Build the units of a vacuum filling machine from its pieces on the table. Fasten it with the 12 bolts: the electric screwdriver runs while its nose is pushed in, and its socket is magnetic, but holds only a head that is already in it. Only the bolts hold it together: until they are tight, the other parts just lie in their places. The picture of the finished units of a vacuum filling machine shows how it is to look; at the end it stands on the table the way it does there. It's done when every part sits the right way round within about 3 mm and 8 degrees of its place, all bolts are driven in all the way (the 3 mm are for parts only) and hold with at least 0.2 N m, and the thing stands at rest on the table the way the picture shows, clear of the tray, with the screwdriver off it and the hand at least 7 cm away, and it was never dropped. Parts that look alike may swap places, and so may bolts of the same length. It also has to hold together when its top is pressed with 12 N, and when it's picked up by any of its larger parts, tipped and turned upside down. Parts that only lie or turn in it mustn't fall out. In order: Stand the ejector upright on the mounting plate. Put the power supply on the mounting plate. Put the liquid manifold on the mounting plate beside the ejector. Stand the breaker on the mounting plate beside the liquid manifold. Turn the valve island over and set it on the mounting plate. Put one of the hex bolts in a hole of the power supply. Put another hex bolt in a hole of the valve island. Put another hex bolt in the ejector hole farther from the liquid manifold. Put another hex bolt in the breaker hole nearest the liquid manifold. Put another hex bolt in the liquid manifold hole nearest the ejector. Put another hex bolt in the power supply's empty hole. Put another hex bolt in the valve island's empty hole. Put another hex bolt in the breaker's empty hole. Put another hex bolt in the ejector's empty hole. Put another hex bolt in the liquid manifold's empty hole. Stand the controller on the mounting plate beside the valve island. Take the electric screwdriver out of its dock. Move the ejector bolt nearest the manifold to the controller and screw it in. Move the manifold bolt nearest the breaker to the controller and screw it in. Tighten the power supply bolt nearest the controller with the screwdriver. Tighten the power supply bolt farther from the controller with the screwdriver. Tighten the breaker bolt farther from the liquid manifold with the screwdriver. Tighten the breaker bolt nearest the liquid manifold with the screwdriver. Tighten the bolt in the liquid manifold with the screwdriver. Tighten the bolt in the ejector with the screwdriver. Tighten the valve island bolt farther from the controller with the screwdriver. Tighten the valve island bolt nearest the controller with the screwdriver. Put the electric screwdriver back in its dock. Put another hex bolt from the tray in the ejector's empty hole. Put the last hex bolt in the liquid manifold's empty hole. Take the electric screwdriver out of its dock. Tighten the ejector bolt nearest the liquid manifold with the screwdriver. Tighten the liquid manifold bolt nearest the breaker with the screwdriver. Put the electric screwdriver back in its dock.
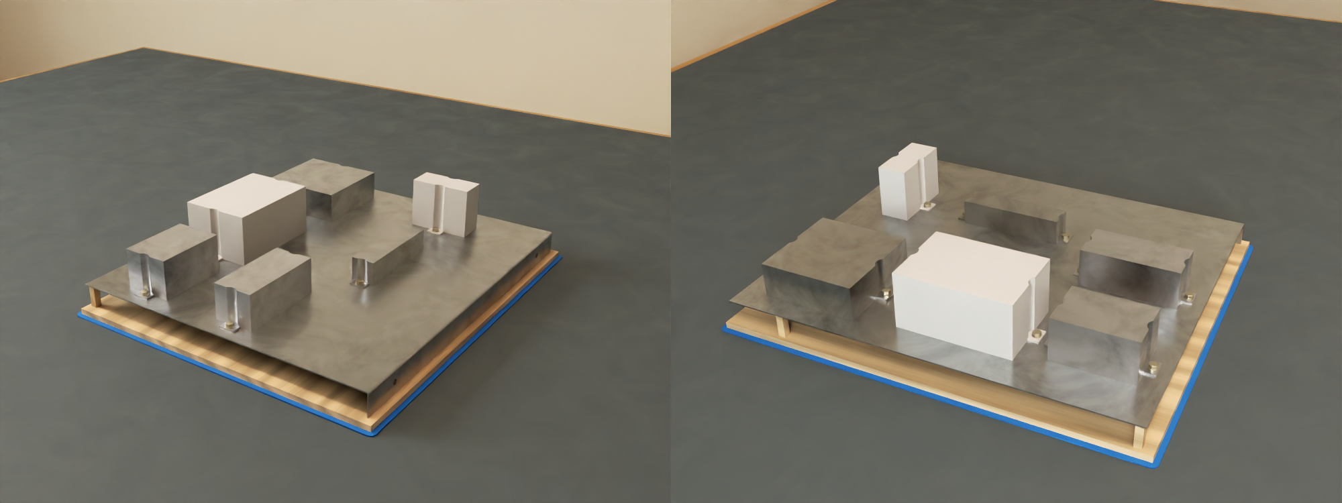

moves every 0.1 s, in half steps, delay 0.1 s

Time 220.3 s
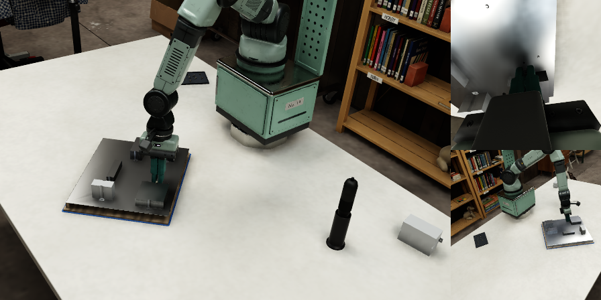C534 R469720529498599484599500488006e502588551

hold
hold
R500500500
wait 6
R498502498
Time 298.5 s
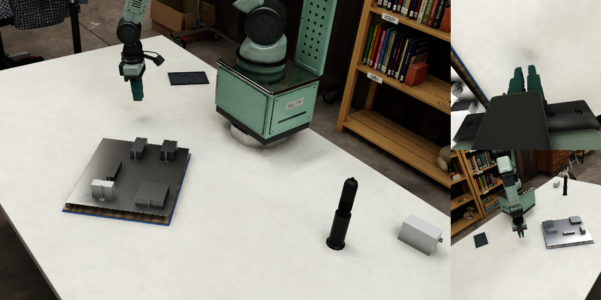C534 R444710629509600499496501600010e470577634

R510502585496434510500
R514502582494436511500
R518502584491434515500
R524502585487436516500
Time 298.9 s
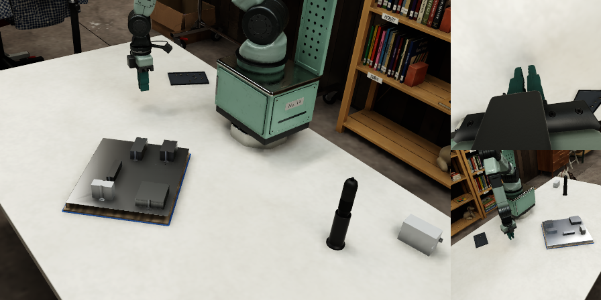C534 R446711647502600498448502586010e477576653

R529504588483438517500
R534506587479442519500e602532648
R539504578475450518500e614542638
R544502573473458518500e628554626
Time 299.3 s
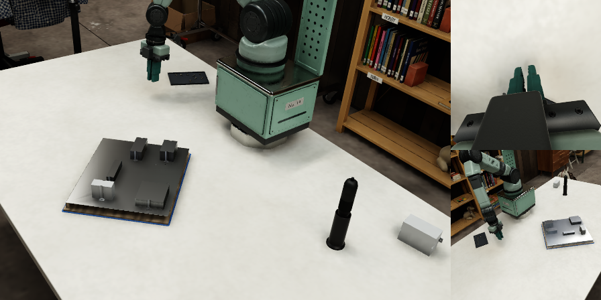C534 R453712665493598483416503554010e498583684

R549500569466464519500
R557500571460470518500e654594606
R559500571460480518500
R559500569462490518500
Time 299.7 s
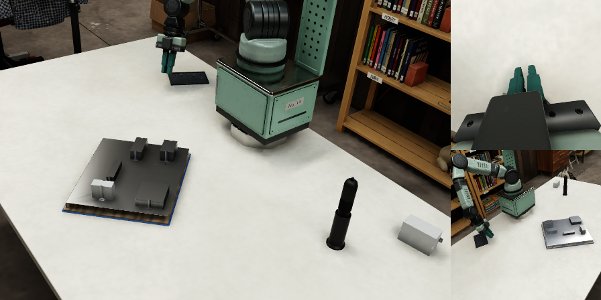C534 R465712681488589456405502531010e530601705

R563500570465500516500
R565498572465512514500
R565500572465520512500
R563504570467526513500
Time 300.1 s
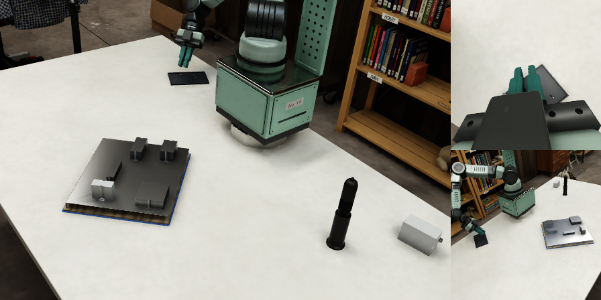C534 R479711696476572435406499534010e552618710

R550516551474522510500
R535530534481516505500
R514536513489510502500
R502532500
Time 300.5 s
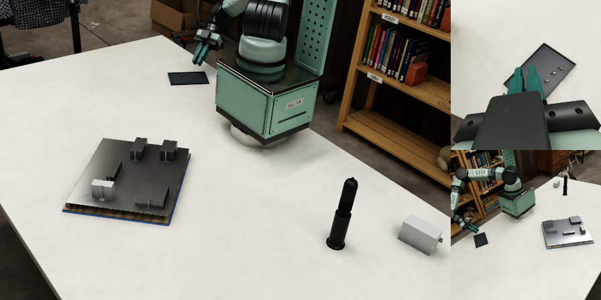C534 R489716706461558428412500547010e561631710

R496520497
hold
hold
hold
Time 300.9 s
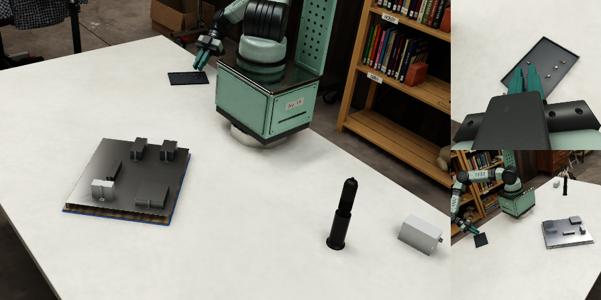C534 R488719706461558428412500548010e560633710

hold
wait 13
R499506496
R497514491
R494522489
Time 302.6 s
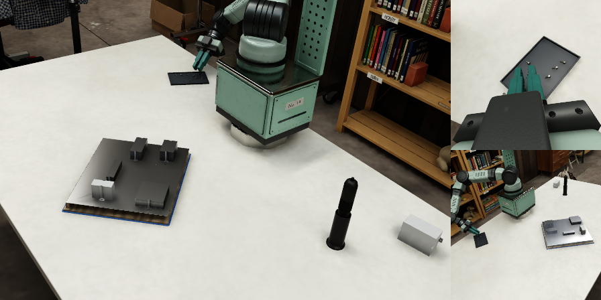C534 R488721705461558428412500548010e560634710

R492526486
R494524489
R497516493502500500500
R498510498
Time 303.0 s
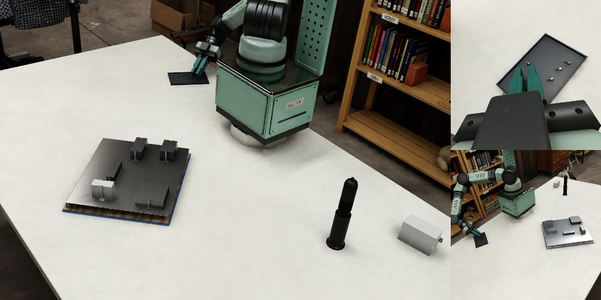C534 R487725703461558429412500548010e559637710

R500508500
R500506500
hold
hold
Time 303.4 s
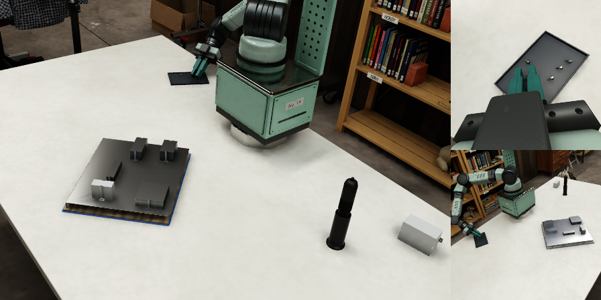C534 R487727703461558429412500548010e559637710

R500500500
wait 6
R500500500500500500497
R500500500500500500507
hold
hold
R500500500500500500497
hold
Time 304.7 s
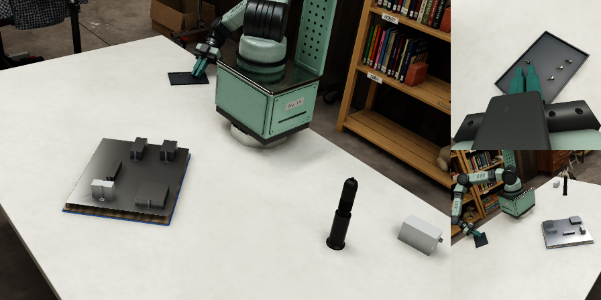C534 R487727703461558429412500548007e559637710

hold
hold
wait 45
R500490500
R500476500
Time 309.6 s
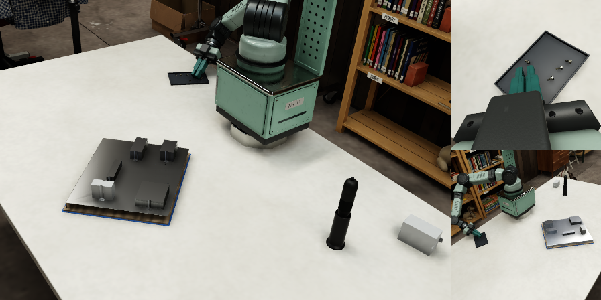C534 R487726702461558429412500548006e559637710

R491464492505496497500
R481460480511492496500e490450500
R464472461519484493500
R447488442528476489500
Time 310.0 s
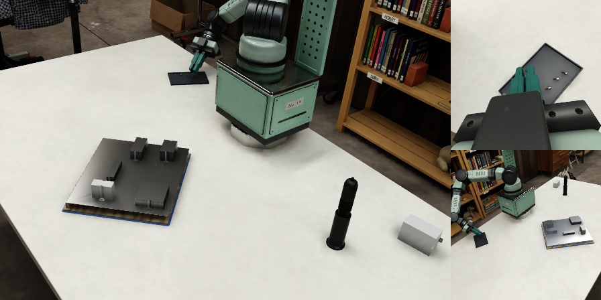C534 R482719698467565432409499542006e556626711

R439498433533478485500
R437502432537486484500
R437502432540498482500
R439500433540510481500
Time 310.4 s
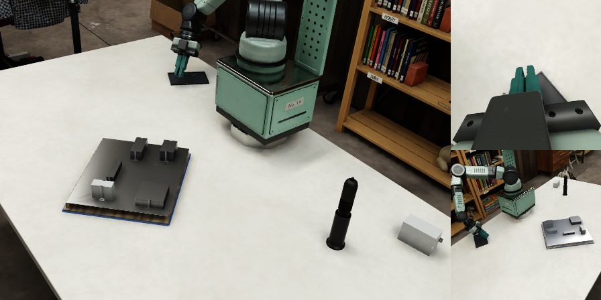C534 R468719684483584449405500532006e532609708

R442500435540522479500
R447500440540530481500e342408404
R453498441536536482500e353426387
R458498436528544480500
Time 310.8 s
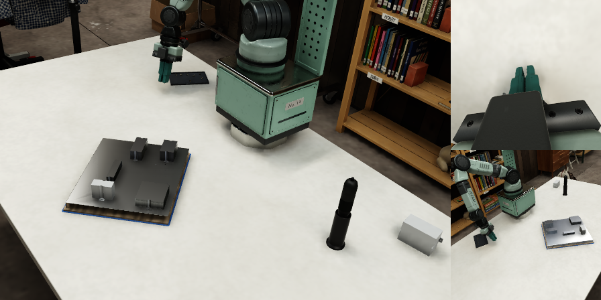C534 R457719670490597478414502551006e499589689

R461496432523550482500e371454354
R466496429521556481500
R472496428517560483500
R474496427513562484500
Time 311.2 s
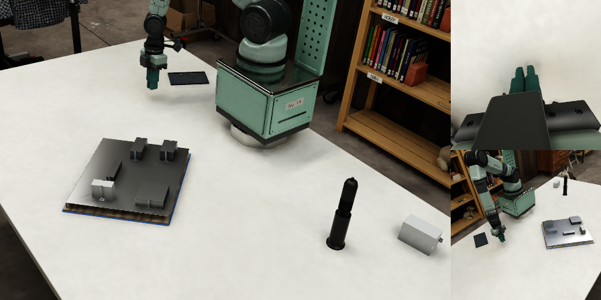C534 R449718655498600496442502581006e475582658

R476496425509564485500
R482496426506564487500
R487496425504566490500
R489496423501566492500
